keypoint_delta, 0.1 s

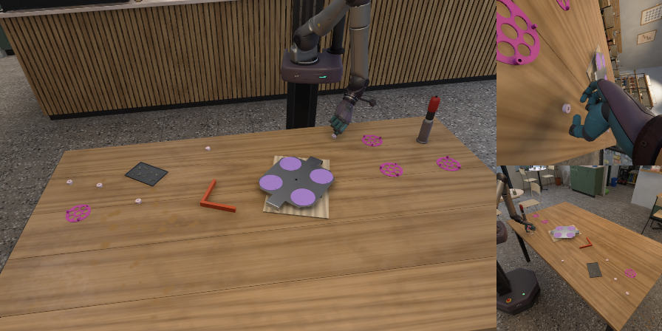R 337 844 1275, -52 85 7, -14 -1 -99, 17, tips 17 25 106, 17 70 108, 6 43 74, -10 40 66, -21 39 60. Base. Camera 877, -3 62 78, 100 4 0

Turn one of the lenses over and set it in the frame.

R514523500465474500467474509t500500500i500500500m500500500r500500500l500500500
